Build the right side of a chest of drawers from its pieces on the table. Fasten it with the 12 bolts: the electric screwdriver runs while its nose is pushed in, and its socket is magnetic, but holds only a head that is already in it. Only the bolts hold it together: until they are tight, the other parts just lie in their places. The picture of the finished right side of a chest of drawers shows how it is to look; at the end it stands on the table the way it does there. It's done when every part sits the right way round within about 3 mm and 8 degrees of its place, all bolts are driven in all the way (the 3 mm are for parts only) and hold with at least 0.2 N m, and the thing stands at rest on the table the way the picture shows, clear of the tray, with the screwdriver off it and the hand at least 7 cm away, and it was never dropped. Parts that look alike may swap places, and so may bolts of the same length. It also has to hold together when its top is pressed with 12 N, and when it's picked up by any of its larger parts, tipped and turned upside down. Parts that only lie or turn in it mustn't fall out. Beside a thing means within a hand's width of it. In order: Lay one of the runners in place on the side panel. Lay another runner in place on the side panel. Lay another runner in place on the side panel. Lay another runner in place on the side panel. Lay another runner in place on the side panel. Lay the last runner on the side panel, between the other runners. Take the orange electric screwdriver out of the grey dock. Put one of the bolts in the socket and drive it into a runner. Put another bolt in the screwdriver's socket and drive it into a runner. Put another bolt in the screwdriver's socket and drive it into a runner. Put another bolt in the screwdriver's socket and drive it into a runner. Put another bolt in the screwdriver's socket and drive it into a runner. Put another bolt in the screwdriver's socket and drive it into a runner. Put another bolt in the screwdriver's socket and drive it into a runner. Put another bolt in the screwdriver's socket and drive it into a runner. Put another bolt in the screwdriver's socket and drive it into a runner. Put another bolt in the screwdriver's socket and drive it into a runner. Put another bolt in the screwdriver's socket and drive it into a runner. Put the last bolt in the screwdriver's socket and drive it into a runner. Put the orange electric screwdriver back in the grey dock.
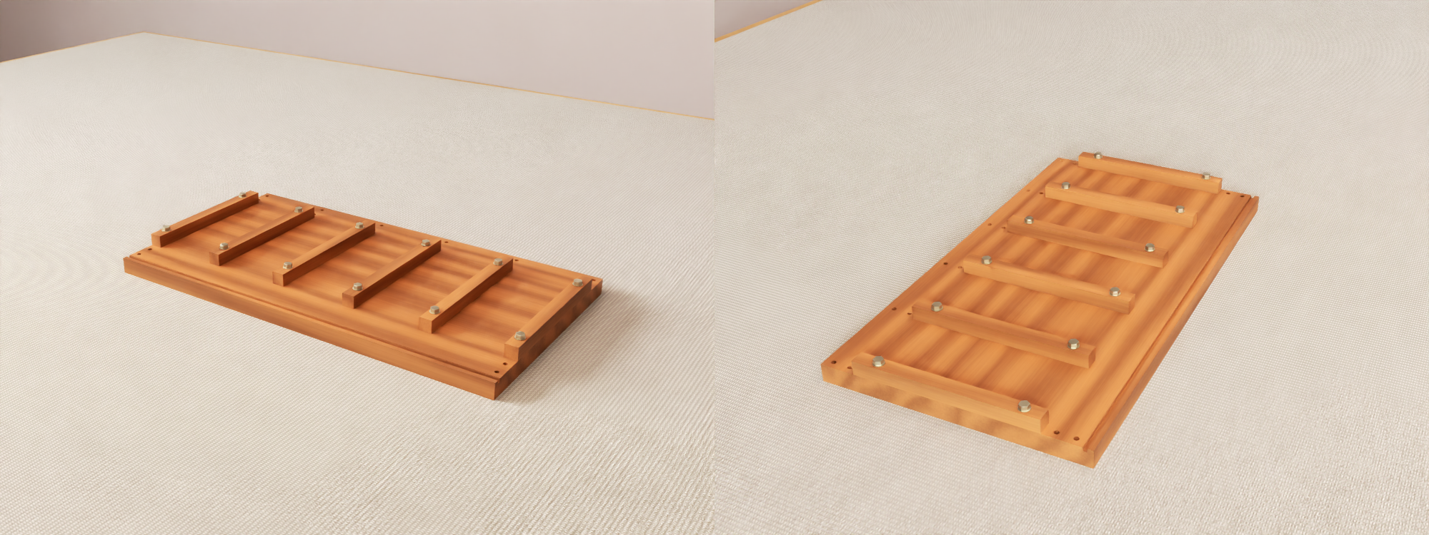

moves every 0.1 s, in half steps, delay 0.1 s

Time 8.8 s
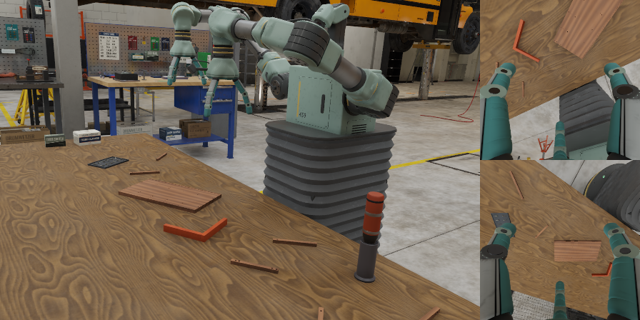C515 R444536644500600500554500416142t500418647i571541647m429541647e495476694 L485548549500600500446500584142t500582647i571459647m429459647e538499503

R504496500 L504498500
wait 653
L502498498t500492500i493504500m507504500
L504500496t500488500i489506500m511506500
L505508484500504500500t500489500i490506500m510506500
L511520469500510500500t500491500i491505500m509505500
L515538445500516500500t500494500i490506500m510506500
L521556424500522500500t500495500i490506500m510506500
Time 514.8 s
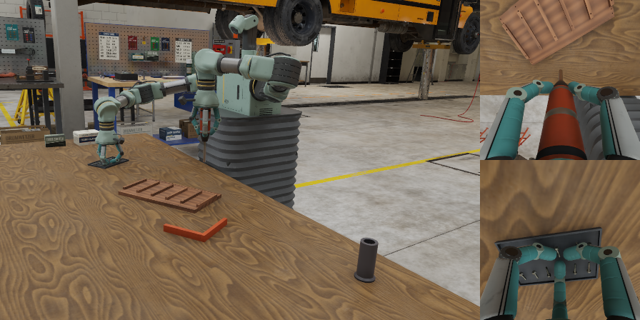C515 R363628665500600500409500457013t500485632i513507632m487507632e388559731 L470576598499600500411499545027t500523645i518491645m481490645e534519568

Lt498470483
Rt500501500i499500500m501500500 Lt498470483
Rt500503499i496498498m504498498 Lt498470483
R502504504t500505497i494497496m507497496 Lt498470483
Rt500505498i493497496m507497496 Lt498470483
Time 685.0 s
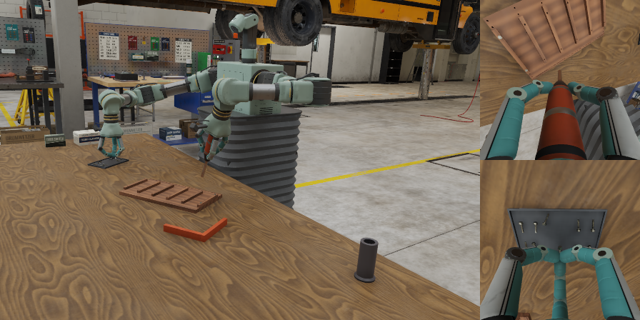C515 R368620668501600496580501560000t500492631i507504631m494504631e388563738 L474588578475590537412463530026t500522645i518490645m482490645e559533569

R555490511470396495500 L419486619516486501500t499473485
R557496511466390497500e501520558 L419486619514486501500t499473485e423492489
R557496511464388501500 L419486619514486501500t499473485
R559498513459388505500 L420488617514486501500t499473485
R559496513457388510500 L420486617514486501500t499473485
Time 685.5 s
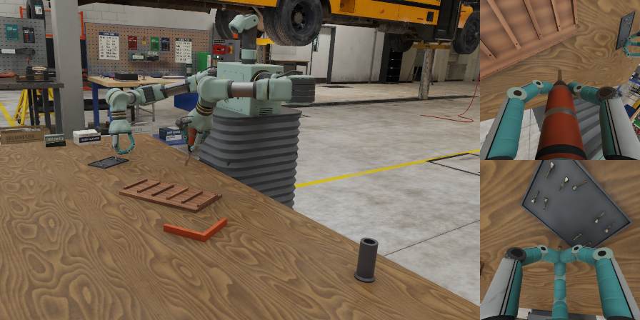C515 R377618669511598482530514594000t500492631i507504631m494504631e387563749 L459587599472586542410461519026t500522645i518490645m482490645e546532566

R559496511453390514500 L422486618514486501500t499473485
R559498511452392518500 L422486618514486501500t499473485e393494503
R559498511450394522500e515524554 L422488618516488499500t499473485
R559498511448396526500 L419488619516488499500t499473485e384496514
R561500509445398527500 L421490620516488499500t499474485
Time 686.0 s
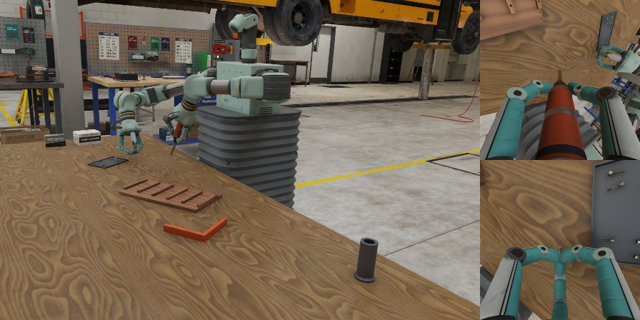C515 R390617671522591464452542577000t500492631i507504631m494504631e389566761 L442584624467581548409460506026t500522645i518490645m482490645e527531566

R561498509443400531500 L422490618514488499500t499474485
R559496509441404535500 L424490614514488499500t499473485
R557498511441410535500 L431498604512488499500t499473485
R551498508445422533500 L440510589510490501500t499473485
R540498505455438528500 L454522572t499474485
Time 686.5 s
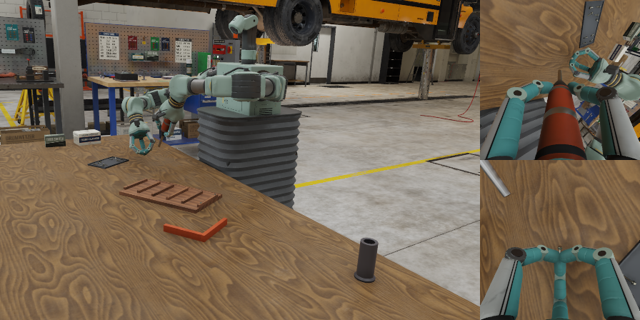C515 R402618673533580449411544512000t500492631i507504631m494504631e393571771 L426584646465577553408461495026t500522645i518490645m482490645e504531571

R528498502470460519500 L467532553t499474485
R518498502483478511500 L479534538t499473485
L486528525502500500500t499473485
R506498501498496502500 L490518517t499473485
Lt499474485
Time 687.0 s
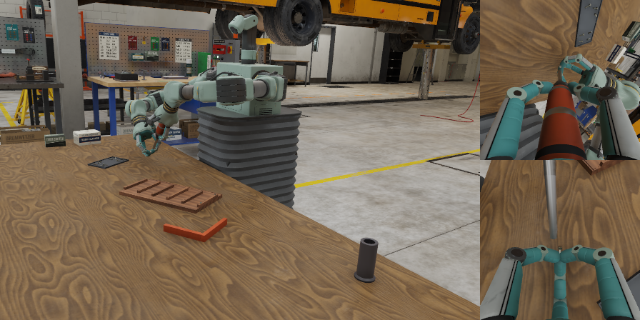C515 R406618673537574444407534484000t500492631i507504631m494504631e395573775 L420590655463576554408461492026t500522645i518490645m482490645e493535576

L500502504t499474485
Lt499473485
Lt499473485
Lt499473485
Lt499474485
Lt499474485
Lt499473485
Lt499473485
Lt499473485
Lt499474485i463519469
Lt499474485
Lt499473485
Lt499473485
Lt499473485
Lt499474485
Lt499474485
Lt499473485
Lt499473485
Lt499473485
Lt499474485
Lt499474485
Lt499473485
Lt499473485
Lt499473485
Lt499474485
Lt499474485
Lt499473485
Lt499473485
Lt499473485
Lt499473485
Lt499473485
Lt499473485
Lt499473485
Lt499473485
Lt499473485m538518469
Lt499473485
Lt499473485
Lt499473485
Lt499473485
Lt499473485
Lt499473485
Lt499473485
Lt499473485
Lt499473485
Lt499473485
Lt499473485
Lt499473485
Lt499473485
Lt499473485
Lt499473485
Lt499473485
Lt499473485
Lt499473485
Lt499473485
L502496500t499473485
L502496500498500502500t499473485
L498498500498504504500t499473485
